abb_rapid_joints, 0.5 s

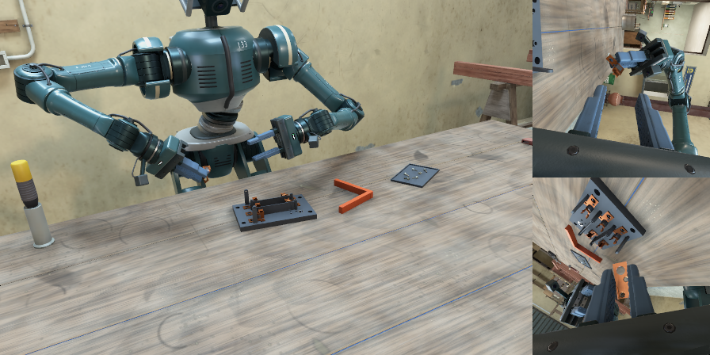R joints 102 73 -122 113 -41 42 48, 405 -195 127, 8 77 -63, -62 -46 -64, 15. L joints 35 35 -50 109 -71 43 22, 401 -38 161, 0 -98 -18, -17 -17 97, 34. Torso joints 336. Base. Camera 1364 -434 529, -84 37 -40, 43 90 -6
T_ROB_R: MoveAbsJ [102.1,72.6,-122.1,112.5,-41.0,42.0,47.9], vmax, fine, tool0;
T_ROB_R: g_MoveTo 15.3;
T_ROB_L: MoveAbsJ [35.3,34.9,-50.4,108.6,-71.3,43.0,21.8], vmax, fine, tool0;
T_ROB_L: g_MoveTo 34.3;
Set_torso [336.1];
Set_base [0.0,0.0,0.0];

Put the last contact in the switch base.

T_ROB_R: MoveAbsJ [97.1,65.7,-121.7,116.2,-25.4,28.9,73.1], vmax, fine, tool0;
T_ROB_R: g_MoveTo 9.3;
Set_base [0.1,0.0,0.0];
